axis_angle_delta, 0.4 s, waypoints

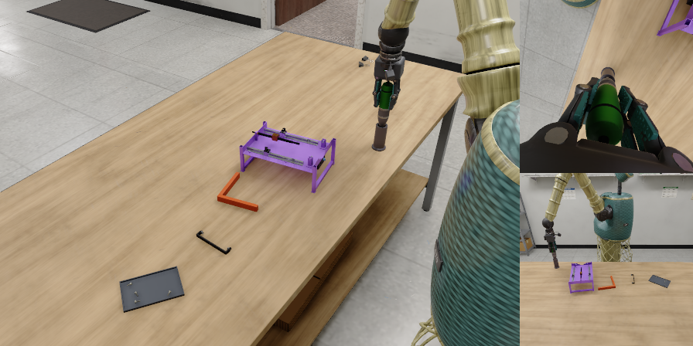R 243 -764 185, -3 -2 -100, 94 -33 -2, 35. Base. Camera 414 646 946, 14 -78 -61, -99 -15 -3

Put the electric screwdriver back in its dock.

position: 0.0 0.0 -0.4; rotation: 0.33 -0.93 0.16 0.2; gripper: 2.5
base: 0.0 0.0 0.0
